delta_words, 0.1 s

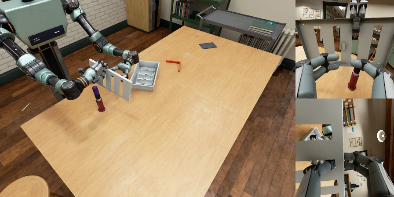R -229 546 770, 59 -1 81, 10 -99 -8, 0, tips 0 -8 128, 12 3 129, -12 3 129. L -203 647 795, -43 2 -90, -90 -11 43, 24, tips 0 21 129, 12 -20 130, -12 -20 130. Base. Camera 877, -1 72 69, 100 1 0

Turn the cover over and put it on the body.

R left 4 down 12 away 11 tipaway 1 ccw 4t500510493i500490493m500492495 L up 4 away 1 tipaway 0 open 1t500500500i500500500m500500500 B500500500
